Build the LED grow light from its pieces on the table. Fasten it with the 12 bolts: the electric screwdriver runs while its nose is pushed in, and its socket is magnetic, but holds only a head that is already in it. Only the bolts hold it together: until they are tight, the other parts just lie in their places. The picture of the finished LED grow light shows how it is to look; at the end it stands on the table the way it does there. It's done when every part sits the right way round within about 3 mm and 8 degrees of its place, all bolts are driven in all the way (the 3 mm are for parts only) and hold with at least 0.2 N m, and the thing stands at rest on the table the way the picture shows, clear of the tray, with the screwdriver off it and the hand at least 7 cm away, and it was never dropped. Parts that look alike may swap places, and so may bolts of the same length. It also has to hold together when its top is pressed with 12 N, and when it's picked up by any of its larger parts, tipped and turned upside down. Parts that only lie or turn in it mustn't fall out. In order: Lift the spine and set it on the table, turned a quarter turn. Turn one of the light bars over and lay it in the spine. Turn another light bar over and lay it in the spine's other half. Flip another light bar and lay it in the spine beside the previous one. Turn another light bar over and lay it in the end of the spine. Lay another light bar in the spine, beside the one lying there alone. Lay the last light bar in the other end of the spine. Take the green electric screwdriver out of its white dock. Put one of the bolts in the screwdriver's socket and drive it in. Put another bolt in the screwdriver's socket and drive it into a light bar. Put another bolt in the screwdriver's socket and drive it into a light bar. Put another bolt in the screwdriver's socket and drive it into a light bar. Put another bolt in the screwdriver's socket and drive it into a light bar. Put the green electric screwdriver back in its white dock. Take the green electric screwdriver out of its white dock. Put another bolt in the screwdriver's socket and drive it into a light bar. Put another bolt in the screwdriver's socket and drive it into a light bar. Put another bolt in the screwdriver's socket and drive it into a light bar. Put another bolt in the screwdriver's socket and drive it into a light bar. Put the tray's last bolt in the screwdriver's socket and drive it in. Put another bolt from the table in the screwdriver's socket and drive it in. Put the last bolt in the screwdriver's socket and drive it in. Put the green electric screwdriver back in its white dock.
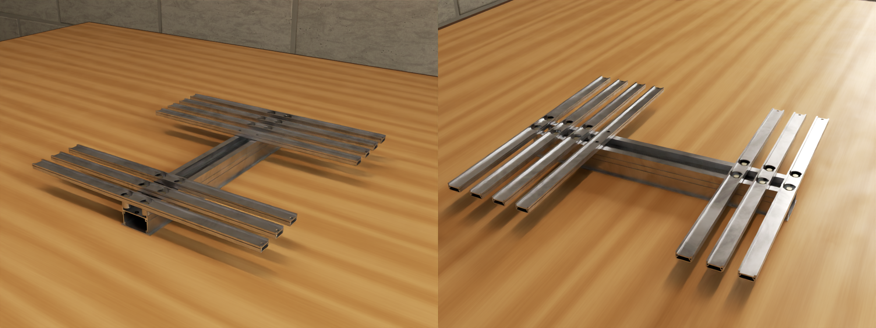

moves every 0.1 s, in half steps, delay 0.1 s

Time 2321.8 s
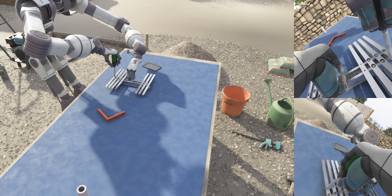C536 R442703640516598512578480560021t521537653i534578655m509579654e367614520 L476729626495599487530514594000t524456633i527428635m509446592e448667760

Rt502523492i498488496
Rt502522493i498489496
Rm500491496
Rm500490496
Rt502524493i498488497
Rt503524492i498488496
hold
Ri498488496
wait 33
R500506500 L503506500
R500504500 L504512498
R500504500 L503516497
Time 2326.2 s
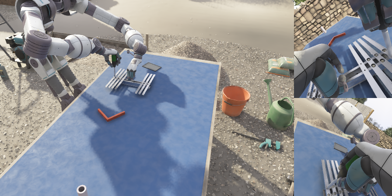C536 R442702640516598512578480560021t521537653i534578654m509579654e367614520 L477730626495599487530514594000t524456633i527428635m509446592e448667759

R501502499 L501514499
L500512500
R500500500 L500510500
R500498500 L500508500
R500498500m499489495 L500508500
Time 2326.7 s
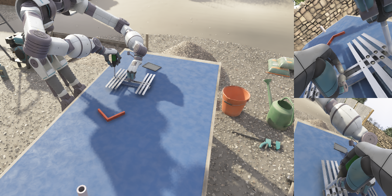C536 R442702640516598512578481560021t521537653i534578654m509579654e367613520 L477732625495599487530514594000t524455633i527428635m509446592e448668759

L500508500
R500498500 L500508500
L499508499t500501502
R501496499 Lt500502502
L499508499
R500492500 Lt500502502
R500490500 Lt500502503
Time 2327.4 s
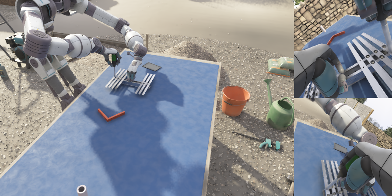C536 R442701640516598512578481560021t522537653i534578654m508579654e366613520 L477732625496599487530514595000t525455632i527428635m509446592e448668759

R500486500 Lt499503503
R501486499 L499506499
R501482499 L500502500
R501472499e499474499 L500496500
R501462499 L500492500
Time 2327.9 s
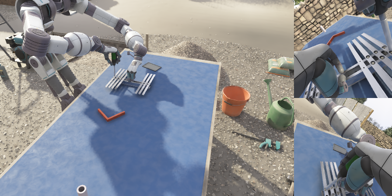C536 R442697639515598512578481560021t522537653i534578654m508579654e366610520 L477732625495599487530514595000t524456634i527428635m509446592e448668759

R503452497500502500500 L500488503
R505450491500506503500e496456499 L500488506t500500499
R516446477497512506500 L502480510t500499498
R527446462496518507500 L503470514500498500500
R538450448495526511500 L506460525500494500500
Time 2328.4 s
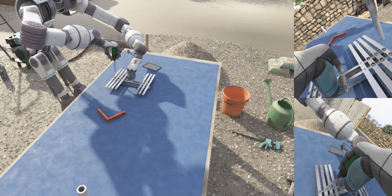C536 R446684635514599509583483554021t522537653i534578654m508579654e364598519 L477727627496599487529514595000t524456633i527428635m509446592e448666761

R546454439493532513500 L508454538501490501500t500499500
R553456432493534513500e502448507 L509448552503484500500e499464559
R556458429493532513500i498487496 L510444565503476500500
R557456425495524509500 L512442577504468501500
R556456423494512503500 L512442583503462503500
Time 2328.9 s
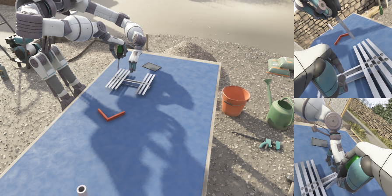C536 R458674618505600503595495531021t522537653i534578654m508579654e363587520 L480714641498599488512512599000t524456633i527428635m509446592e447658777

R554454419497498494500e469472492 L513440586503458503500
R554452416498486490500 L513440586504456501500e470450590
R553452418501476487500e456486486 L511442587506458503500
R554444422502472483500 L517430587504458501500
R542470429502474486500 L508452590506458505500
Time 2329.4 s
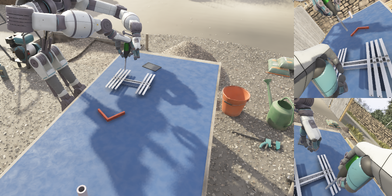C536 R473662596513599504588486545021t522537653i534578654m508579654e354582517 L483698665500600492471508596000t524456633i527428635m509446592e439646799

R538470442502478486500e478506491 L513444589506458503500e460450569
R526476461501484490500 L513440589506458503500
R516488477500490494500 L511442590506458503500
R505498489m500490496 L511446590506458503500
L513442589504458501500
